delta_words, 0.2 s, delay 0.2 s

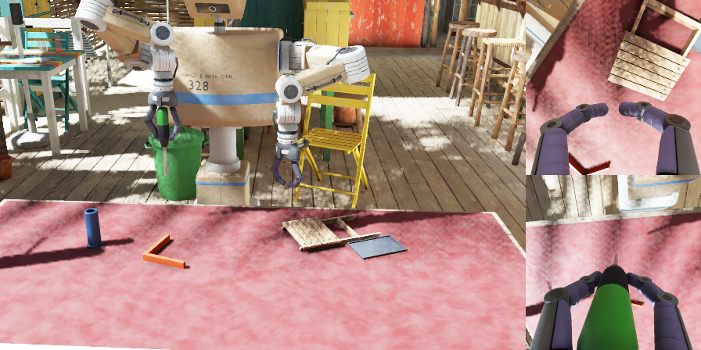R -307 542 1679, -5 100 1, 98 5 -17, 28, tips 0 -22 146, 0 23 146. L 75 677 1590, 0 100 0, 69 0 -72, 12, tips 0 15 130, 0 -14 130. Base. Camera 828, 0 37 93, 100 0 0

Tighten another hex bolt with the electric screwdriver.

R left 2 up 1 tipaway 0 close 15t500526489i500459477 L left 2 tipaway 0 open 1t500500500i500500500 B503544542
